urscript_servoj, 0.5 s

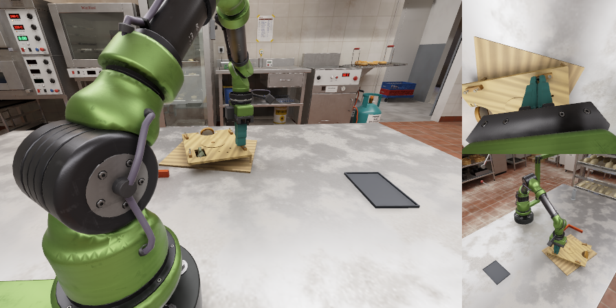R joints 33 43 20 84 -34 65 -131, 466 -171 58, 1 0 -100, -97 -23 0, 5. Camera -174 -122 314, 90 -2 -43, -3 -100 -1
servoj([0.5793, 0.7434, 0.3418, 1.4642, -0.5898, 1.1427, -2.2828])
rq_move(241)

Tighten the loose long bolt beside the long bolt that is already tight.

servoj([0.4687, 0.7404, 0.1786, 1.4382, -0.4560, 1.1378, -1.6004])
rq_move(237)
